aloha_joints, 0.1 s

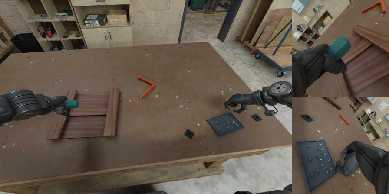R joints 50 83 -72 82 126 -47 -69, 452 -471 62, 0 0 -100, 69 72 0, 4, tips 14 27 91, 15 51 91, 6 36 62, -8 34 55, -18 33 50. L joints 103 71 -122 120 50 -48 63, 490 282 123, -1 -2 -100, -100 7 1, 0, tips 14 -25 105, 17 -31 98, 5 -36 69, -9 -32 67, -19 -31 65. Torso joints 687. Base. Camera 131 -10 594, 65 -8 -76, -12 -99 0
[1.797, 1.245, -2.129, 2.099, 0.871, -0.831, 1.101, 0.00, 0.014, -0.025, 0.105, 0.017, -0.031, 0.098, 0.005, -0.036, 0.069, -0.009, -0.032, 0.067, -0.019, -0.031, 0.065, 0.869, 1.454, -1.262, 1.430, 2.202, -0.823, -1.212, 0.04, 0.014, 0.027, 0.091, 0.015, 0.051, 0.091, 0.006, 0.036, 0.062, -0.008, 0.034, 0.055, -0.018, 0.033, 0.050, 0.687, 0.000, 0.000, 0.000]

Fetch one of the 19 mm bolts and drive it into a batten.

[1.800, 1.245, -2.128, 2.102, 0.872, -0.837, 1.101, 0.00, 0.017, -0.046, 0.099, 0.019, -0.016, 0.088, 0.005, -0.037, 0.062, -0.009, -0.034, 0.055, -0.018, -0.033, 0.050, 0.832, 1.416, -1.273, 1.492, 2.188, -0.827, -1.312, 0.05, 0.015, 0.027, 0.091, 0.015, 0.051, 0.092, 0.005, 0.036, 0.062, -0.008, 0.034, 0.055, -0.018, 0.033, 0.050, 0.687, 0.000, 0.000, 0.000]
